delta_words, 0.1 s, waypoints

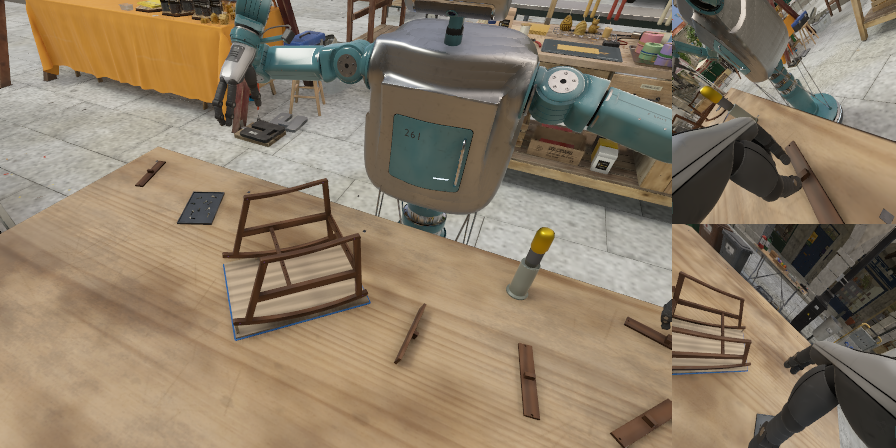R -210 363 827, 0 100 0, -45 0 -89, 96, tips 15 -12 123, 21 106 124, 4 106 125. L 683 630 428, 0 100 0, 72 0 -69, 10, tips 15 -29 125, 15 -65 125, 6 -43 74. Base. Camera 678, 1 65 76, 100 -1 0

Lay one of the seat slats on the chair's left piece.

R right 0 L down 4 away 1 tipaway 0 open 1t500500500i500500500m500500500
